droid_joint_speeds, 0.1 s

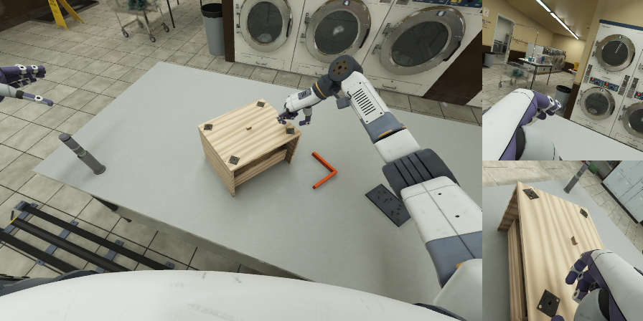R joints 61 21 -43 58 83 -87 -68, 641 -130 222, 1 2 -100, -2 100 2, 27, tips 16 18 107, 16 76 107, 6 43 74, -10 41 66, -22 39 60. L joints 2 67 17 69 129 -44 -13, 571 608 385, 60 -66 -46, -80 -48 -36, 96, tips 15 12 123, 21 -104 125, 4 -106 125, -13 -107 122, -28 -103 103. Torso joints 769. Base. Camera 123 6 711, 58 5 -81, 9 -100 0

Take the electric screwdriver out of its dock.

[0.01, 0.00, 0.00, 0.01, 0.00, -0.01, 0.01, 0.72, 0.000, 0.000, 0.000, 0.000, 0.000, 0.000, 0.000, 0.000, 0.000, 0.000, 0.000, 0.000, 0.000, 0.000, 0.000, -0.15, -0.27, 0.19, -0.29, 0.22, -0.06, 0.04, 0.00, 0.000, 0.000, 0.000, 0.000, 0.000, 0.000, 0.000, 0.000, 0.000, 0.000, 0.000, 0.000, 0.000, 0.000, 0.000, -0.006, 0.000, 0.000, 0.00]
